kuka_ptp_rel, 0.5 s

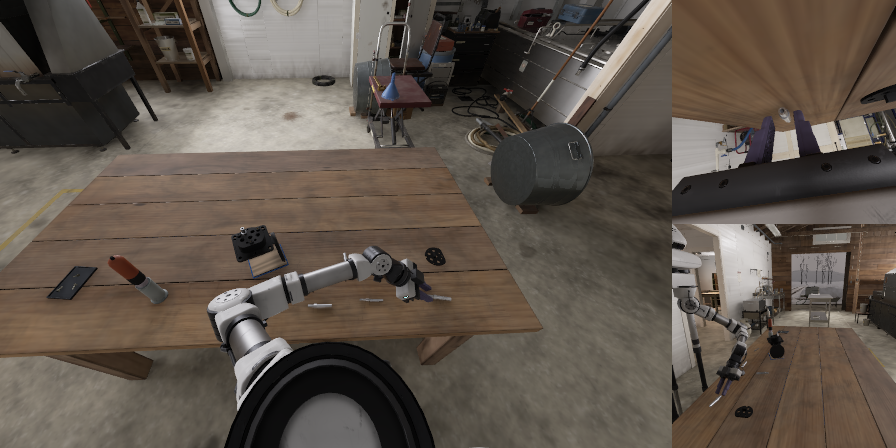R joints -49 57 109 115 97 47 41, 564 -297 787, -14 -75 -64, 98 -19 0, 26. Torso joints 683. Base. Camera 249 -4 1472, 67 -3 -75, -5 -100 0

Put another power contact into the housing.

PTP_REL {A1 0.63, A2 -0.74, A3 0.68, A4 -1.04, A5 0.71, A6 -0.75, A7 0.27}
GRIP(26.3)
